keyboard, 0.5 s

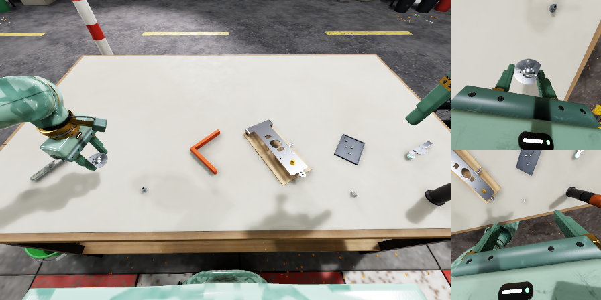R 401 226 235, 0 100 0, 100 0 1, 110. L -363 425 274, 0 100 0, -18 0 -98, 46. Base. Camera 525, 0 81 58, 100 0 0

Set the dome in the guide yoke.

L> x10 B 0 -100 0.2
